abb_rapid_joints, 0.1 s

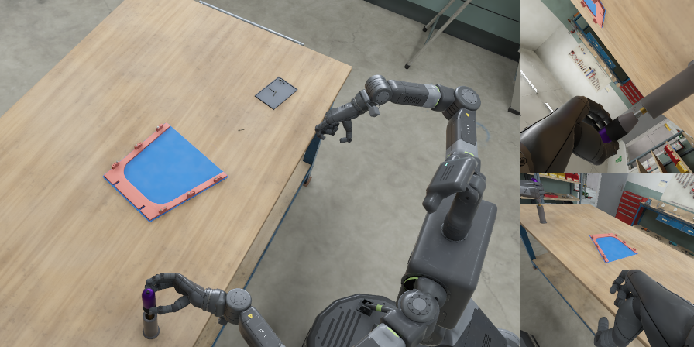R joints 99 79 -77 114 103 -61 20, 456 -274 194, -12 32 -94, 94 35 0, 29, tips 16 17 107, 16 77 107, 6 44 74, -10 40 66, -21 39 59. L joints 87 67 -89 97 -12 -45 11, 667 468 196, 63 78 -3, -78 63 2, 28, tips 16 -25 124, 22 -67 125, 4 -68 125, -12 -67 122, -28 -82 110. Torso joints 191. Base. Camera 299 980 1631, 17 -57 -80, -89 -43 12
T_ROB_R: MoveAbsJ [98.8,79.4,-76.9,114.2,102.7,-61.2,20.2], vmax, fine, tool0;
T_ROB_R: g_MoveTo 28.5;
T_ROB_R: Set_thumb [15.7,16.8,107.1];
T_ROB_R: Set_index [16.2,77.2,107.4];
T_ROB_R: Set_middle [6.4,43.6,74.2];
T_ROB_R: Set_ring [-10.0,40.0,65.6];
T_ROB_R: Set_little [-21.1,38.9,59.5];
T_ROB_L: MoveAbsJ [86.9,67.2,-89.4,97.3,-12.3,-44.8,11.4], vmax, fine, tool0;
T_ROB_L: g_MoveTo 27.8;
T_ROB_L: Set_thumb [15.8,-24.6,124.2];
T_ROB_L: Set_index [21.9,-67.1,125.2];
T_ROB_L: Set_middle [4.3,-67.6,124.7];
T_ROB_L: Set_ring [-11.8,-67.0,121.7];
T_ROB_L: Set_little [-27.8,-81.6,109.8];
Set_torso [190.8];
Set_base [0.0,0.0,0.0];

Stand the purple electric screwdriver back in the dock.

T_ROB_R: g_MoveTo 29.1;
T_ROB_R: Set_thumb [15.7,17.0,107.4];
T_ROB_R: Set_index [16.0,76.5,107.4];
T_ROB_R: Set_middle [6.3,43.8,73.8];
T_ROB_R: Set_ring [-10.0,40.3,65.1];
T_ROB_R: Set_little [-21.0,38.6,59.0];
T_ROB_L: MoveAbsJ [86.1,67.1,-89.2,97.0,-13.3,-44.7,12.3], vmax, fine, tool0;
T_ROB_L: g_MoveTo 12.7;
T_ROB_L: Set_thumb [16.7,-55.6,113.2];
T_ROB_L: Set_index [20.5,-46.4,117.5];
T_ROB_L: Set_middle [4.9,-60.9,122.7];
T_ROB_L: Set_ring [-11.7,-62.6,119.9];
T_ROB_L: Set_little [-27.7,-81.7,109.8];
Set_base [0.1,-0.1,0.0];
